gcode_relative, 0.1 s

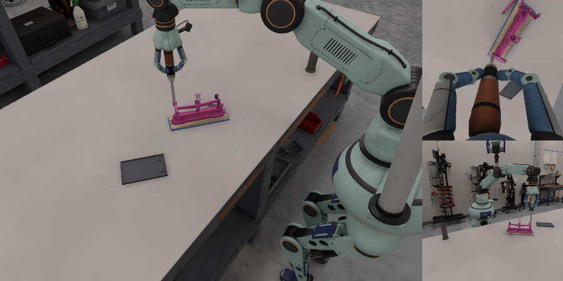R 646 136 230, 2 -2 -100, -78 62 -3, 22, tips 0 -25 144, 15 7 142, -15 7 142. Base. Camera -11 782 836, 41 -55 -73, -80 -60 -1

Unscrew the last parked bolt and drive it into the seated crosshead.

G91 G1 X0.2 Y0.0 Z1.3 A0.0 B0.0 C0.0 S7.4
